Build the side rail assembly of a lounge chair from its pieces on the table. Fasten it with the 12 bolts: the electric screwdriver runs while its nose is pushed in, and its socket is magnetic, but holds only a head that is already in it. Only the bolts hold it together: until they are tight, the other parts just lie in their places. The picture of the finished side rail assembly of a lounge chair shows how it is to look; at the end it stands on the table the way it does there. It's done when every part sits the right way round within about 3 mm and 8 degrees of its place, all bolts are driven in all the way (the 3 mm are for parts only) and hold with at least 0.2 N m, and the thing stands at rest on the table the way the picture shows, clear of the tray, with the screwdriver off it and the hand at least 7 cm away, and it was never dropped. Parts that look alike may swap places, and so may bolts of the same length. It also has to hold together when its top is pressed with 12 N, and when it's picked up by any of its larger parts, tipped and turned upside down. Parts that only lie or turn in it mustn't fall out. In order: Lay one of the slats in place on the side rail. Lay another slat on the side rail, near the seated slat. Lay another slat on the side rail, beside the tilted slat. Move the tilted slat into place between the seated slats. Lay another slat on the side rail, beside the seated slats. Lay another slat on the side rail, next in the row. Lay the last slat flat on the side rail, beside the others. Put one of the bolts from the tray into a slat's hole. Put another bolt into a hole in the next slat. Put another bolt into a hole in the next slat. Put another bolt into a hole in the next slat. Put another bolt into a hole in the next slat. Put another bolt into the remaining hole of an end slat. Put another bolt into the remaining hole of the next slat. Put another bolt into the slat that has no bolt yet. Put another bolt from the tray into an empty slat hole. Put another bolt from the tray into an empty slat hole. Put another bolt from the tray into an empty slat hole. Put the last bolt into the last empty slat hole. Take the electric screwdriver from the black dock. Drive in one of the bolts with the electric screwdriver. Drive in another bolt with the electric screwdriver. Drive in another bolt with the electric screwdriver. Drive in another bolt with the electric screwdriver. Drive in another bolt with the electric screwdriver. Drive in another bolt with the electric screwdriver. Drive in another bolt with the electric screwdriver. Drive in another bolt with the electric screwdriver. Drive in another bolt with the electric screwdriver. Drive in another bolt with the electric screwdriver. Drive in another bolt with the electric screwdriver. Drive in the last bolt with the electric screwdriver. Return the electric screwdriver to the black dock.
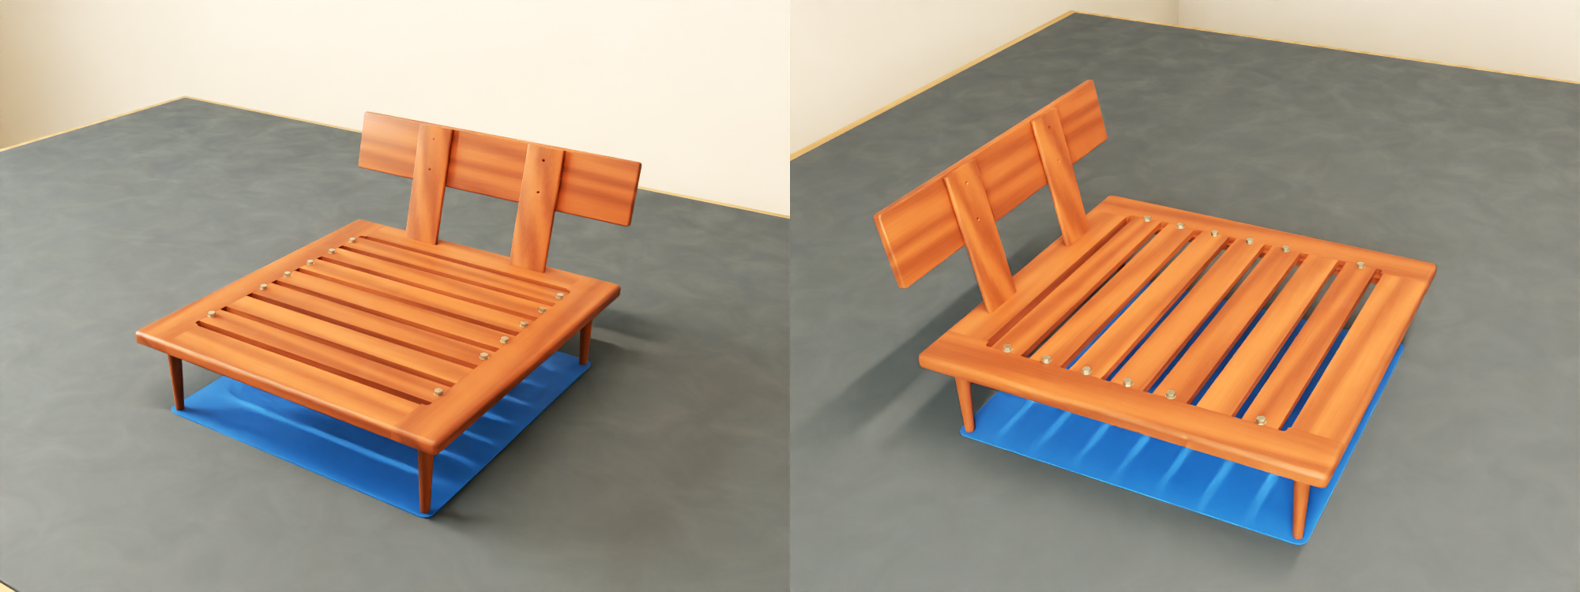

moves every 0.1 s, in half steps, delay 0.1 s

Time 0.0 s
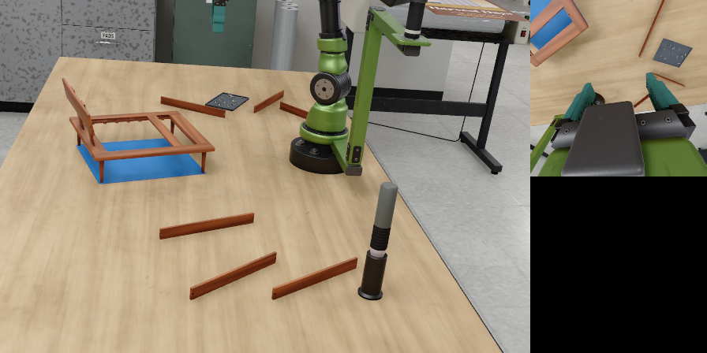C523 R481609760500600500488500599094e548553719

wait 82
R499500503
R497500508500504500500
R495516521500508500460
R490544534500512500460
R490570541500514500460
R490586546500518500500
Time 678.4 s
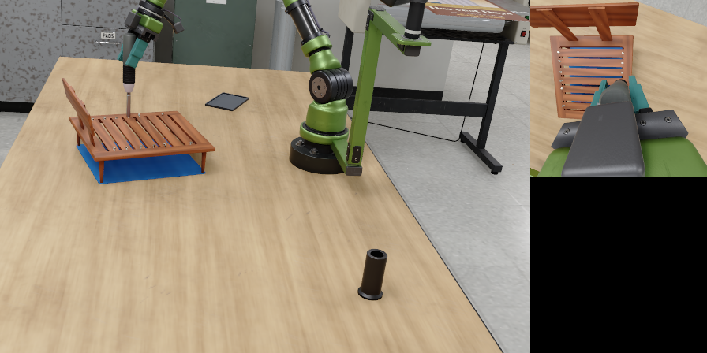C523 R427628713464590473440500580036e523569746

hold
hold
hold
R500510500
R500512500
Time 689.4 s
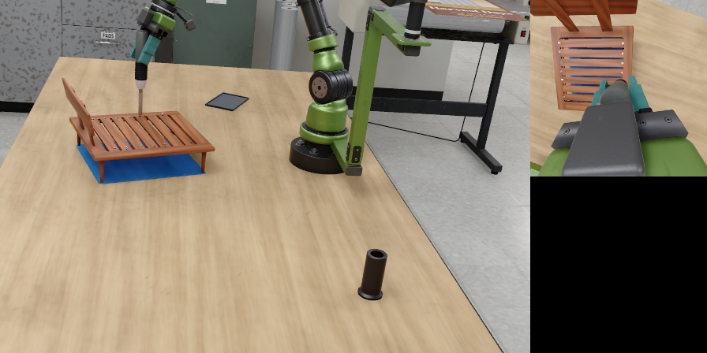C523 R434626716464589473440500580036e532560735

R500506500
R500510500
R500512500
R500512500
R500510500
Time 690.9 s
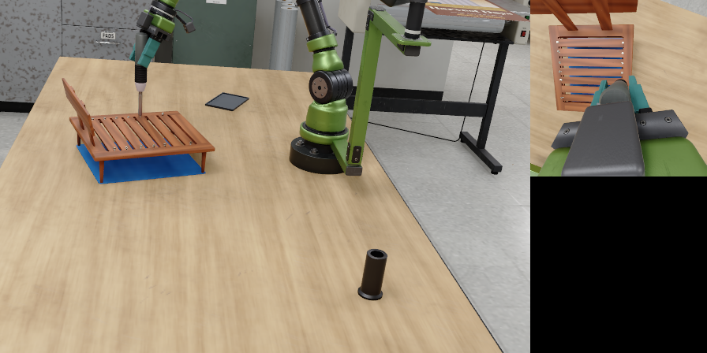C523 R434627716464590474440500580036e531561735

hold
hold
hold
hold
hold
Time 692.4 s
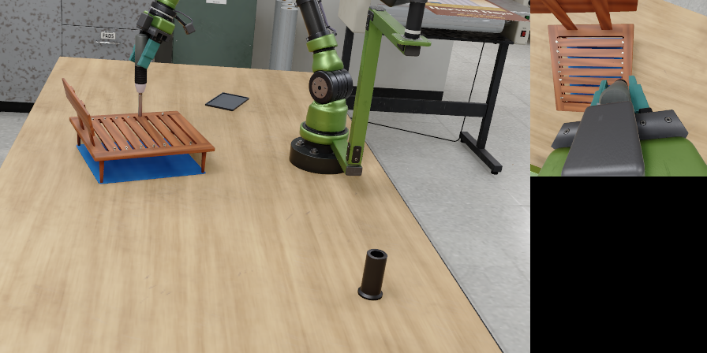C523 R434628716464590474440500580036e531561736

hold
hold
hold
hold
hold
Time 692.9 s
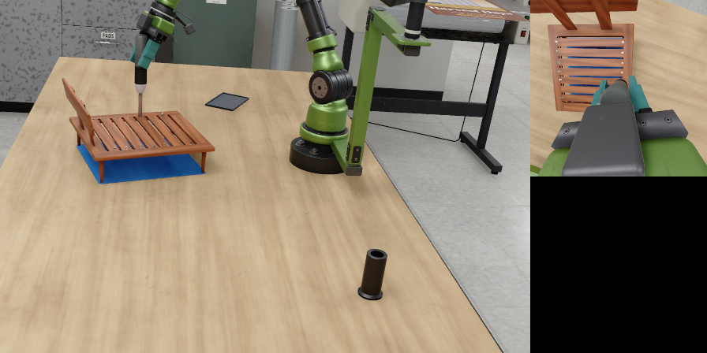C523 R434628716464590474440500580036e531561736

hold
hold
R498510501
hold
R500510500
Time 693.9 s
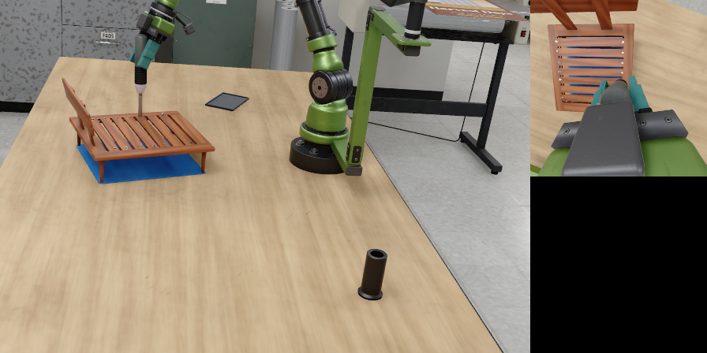C523 R434628716464590474440500580036e531561736

hold
hold
hold
hold
hold
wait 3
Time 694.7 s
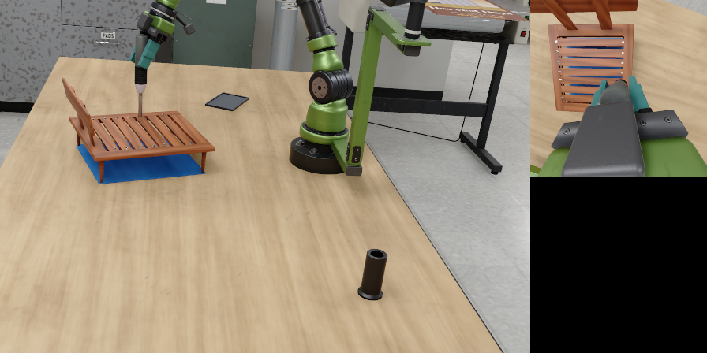C523 R434628716464589473440500580036e531561736

hold
hold
hold
hold
hold
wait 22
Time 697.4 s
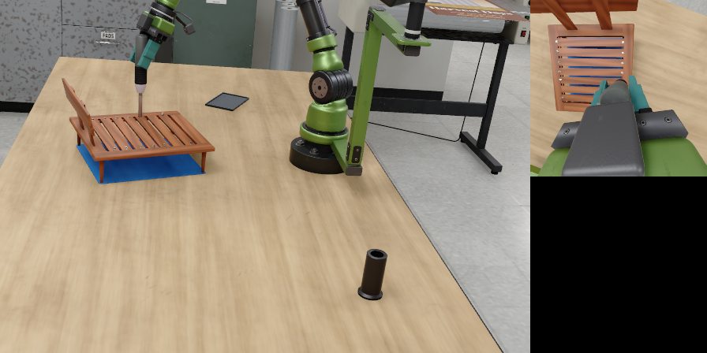C523 R434628716464589473440500580036e531561736

hold
hold
hold
hold
hold
hold
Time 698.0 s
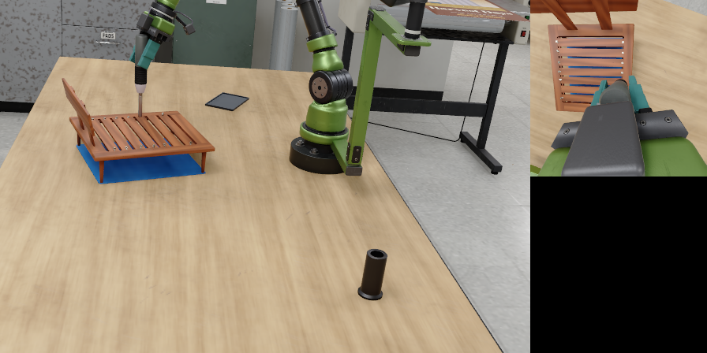C523 R434628716464589473440500580036e531561736

hold
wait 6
R500508500
R498498501
R501484502
R505474504
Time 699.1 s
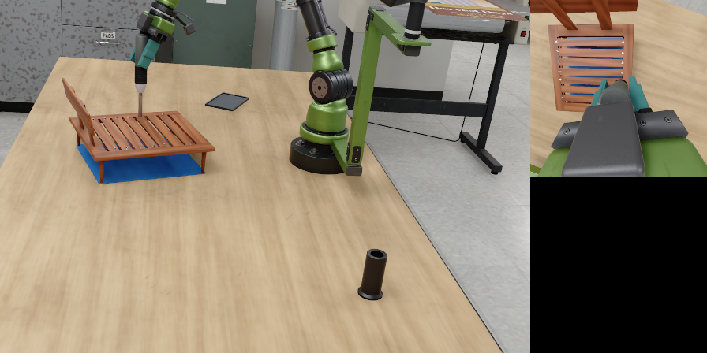C523 R434627716464590473440500580036e531561735

R510466506
R524472512e525484483
R539484518
R548492523e544478467
R548494518
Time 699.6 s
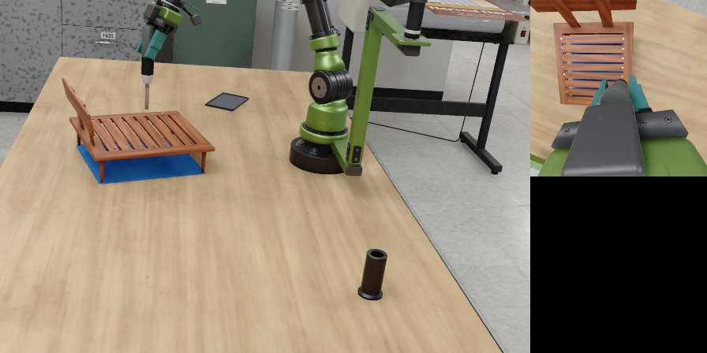C523 R441622720464590473440500580036e539556730

R538494512
R525496510e518492478
R511496503
hold
R500498500
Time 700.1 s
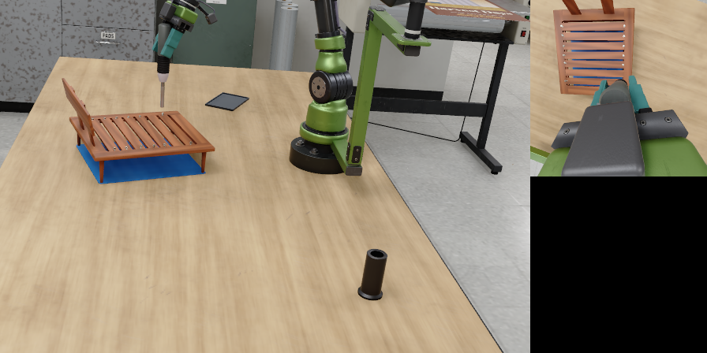C523 R448621722464590474440500580036e544554725

hold
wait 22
R503504501
R505514504
R505516504
R501516502e495500496
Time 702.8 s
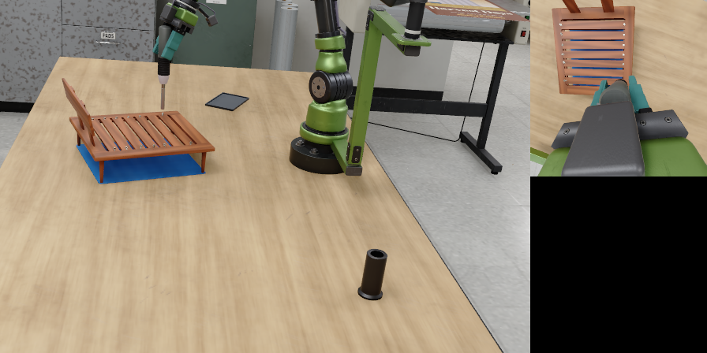C523 R449624723464590474440500580036e544554726

R500510500
R501504497
R500504500
R501508497e496500493
R501510497
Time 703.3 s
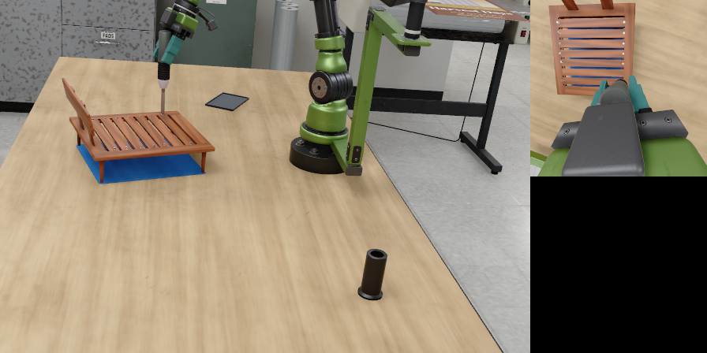C523 R448626722464590474440500580036e543554724

R502512499
R502512499
hold
R501506502
R501502502
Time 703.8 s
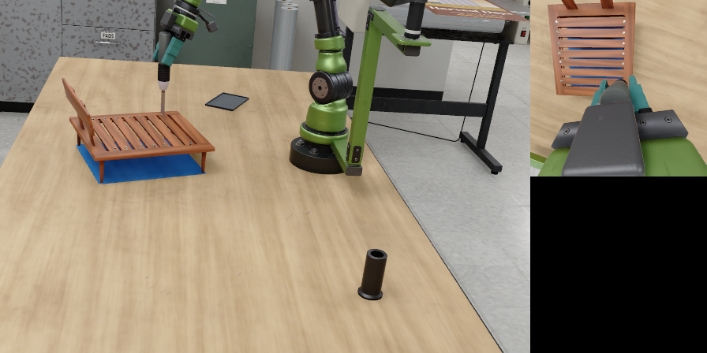C523 R449627722464590474440500580036e543554724

R502500504
R502498504
R500500504
hold
hold
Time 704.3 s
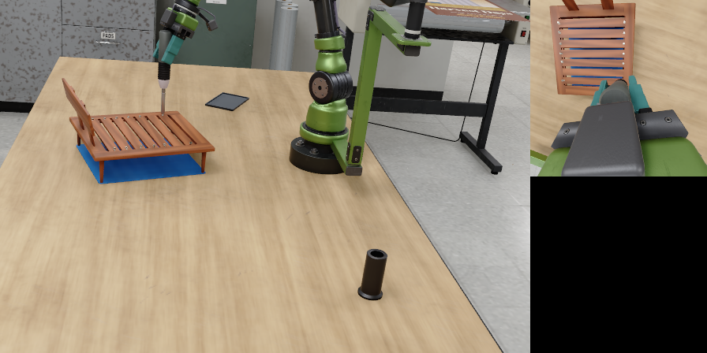C523 R449626723464589473440501580036e543554724

R501500502
hold
hold
hold
hold
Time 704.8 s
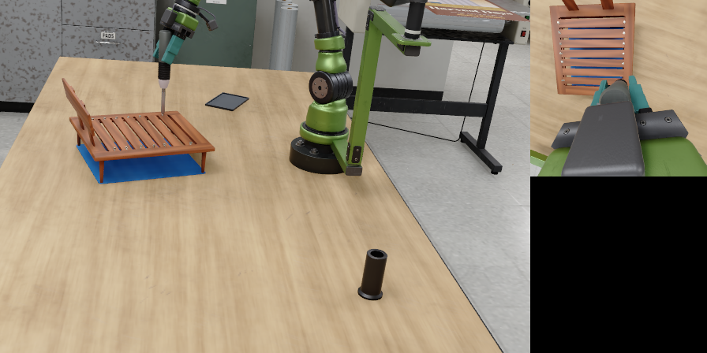C523 R449626723464589473440501580036e543554724

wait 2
R499502498
hold
R498504496
R500508496
R499512498
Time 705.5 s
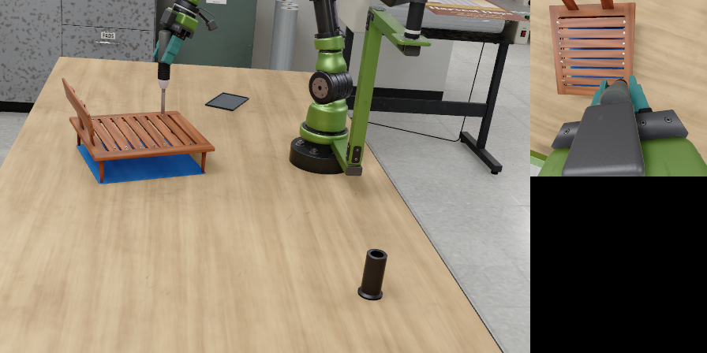C523 R448626722465590474440500580036e543554724

R499514498
hold
R499508498
R500504500
R499500503
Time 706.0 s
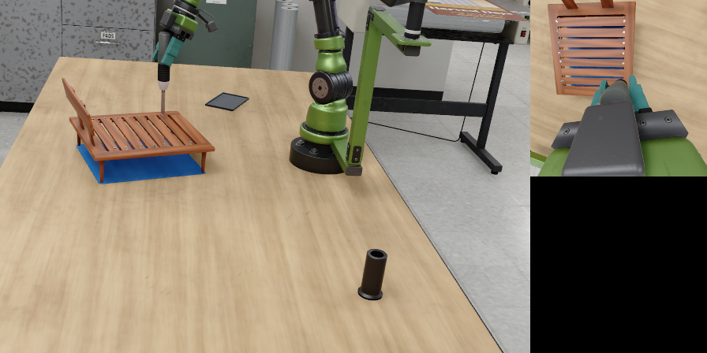C523 R448627722465590474440500580036e542554724

R500498504
R501498506
hold
hold
hold
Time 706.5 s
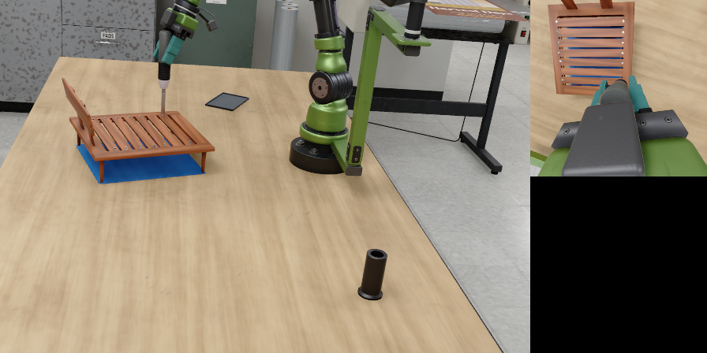C523 R449626723464589473440500580036e543554724

hold
R500498500
hold
hold
hold
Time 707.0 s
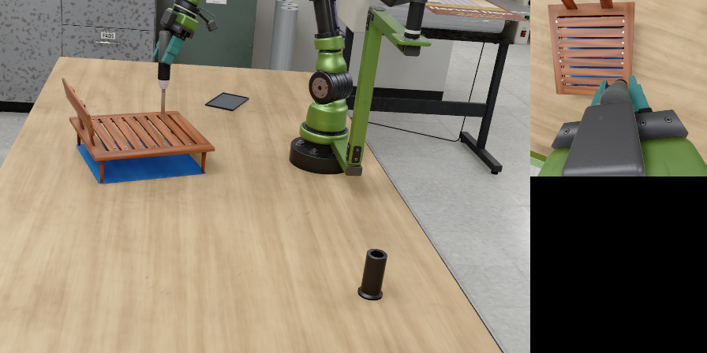C523 R449626723464590473440500580036e543554724

hold
hold
hold
hold
hold
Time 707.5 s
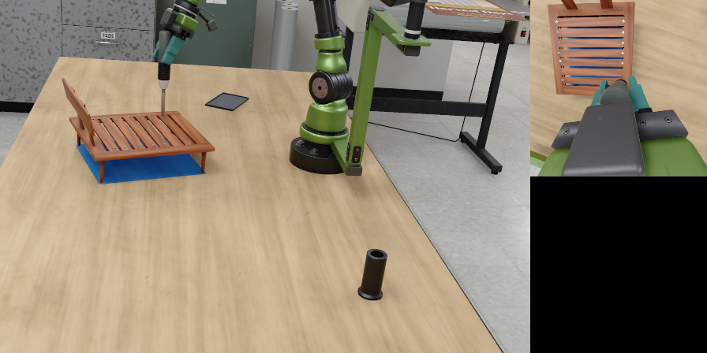C523 R448626723464590474440500580036e543554724

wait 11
R502500499
R502504499
R501508497
R501510497
R500512500
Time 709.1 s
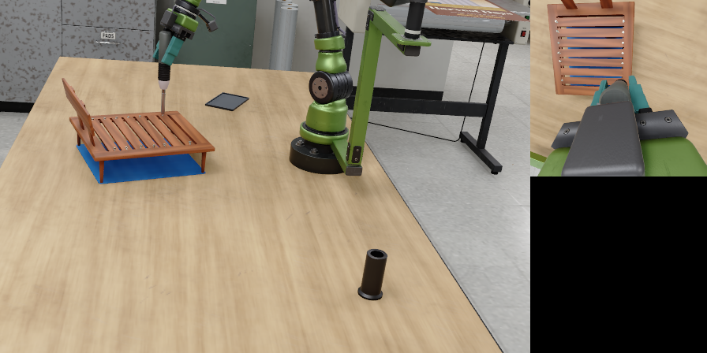C523 R449627723464590474440499580036e543554724

R500512500
hold
R500510500
hold
hold
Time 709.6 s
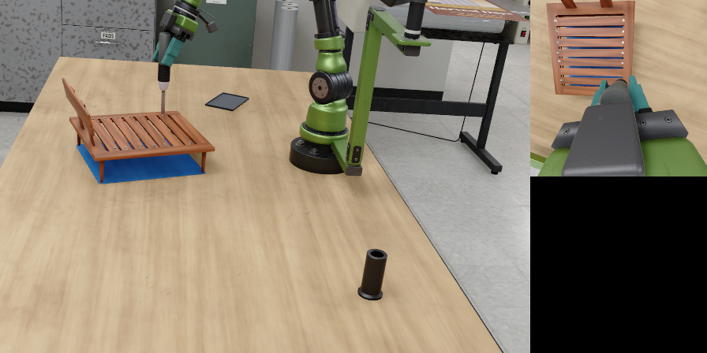C523 R449627723464590474440500580036e542554724

hold
hold
hold
hold
hold
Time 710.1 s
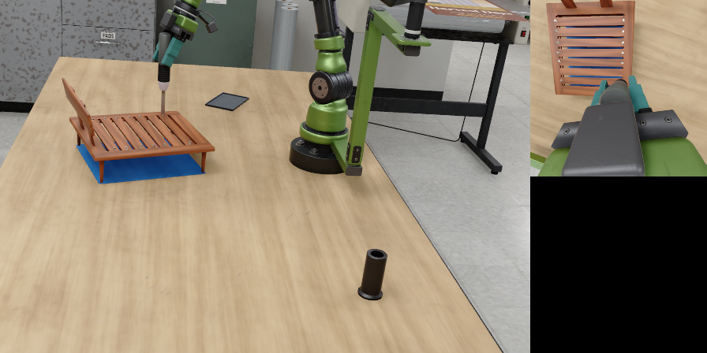C523 R449627723464590474440500580036e542554724

hold
hold
hold
hold
hold
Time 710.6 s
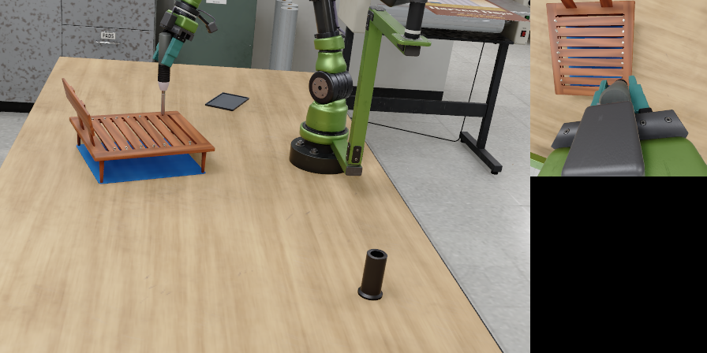C523 R449628723464590474440500580036e542554724

hold
hold
hold
hold
hold
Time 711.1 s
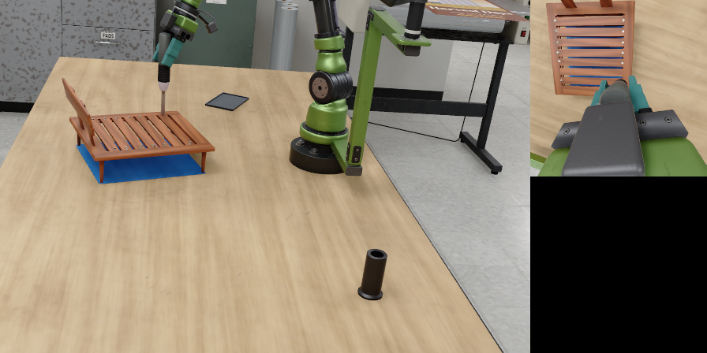C523 R449628723464590474440500580036e542554724

hold
R500508500
hold
R500510500
hold
